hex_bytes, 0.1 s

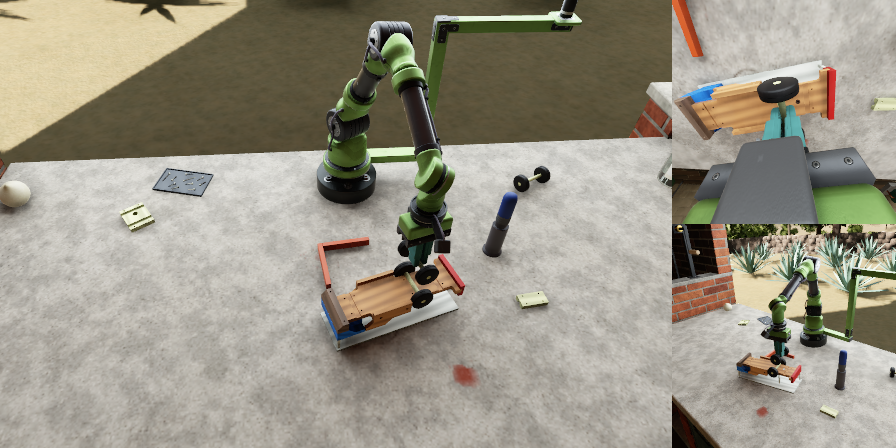R 177 773 659, 0 100 1, 93 0 36, 9. Camera 1685, 0 71 70, 100 -1 0

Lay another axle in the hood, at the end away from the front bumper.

7D7882862800800800FFF
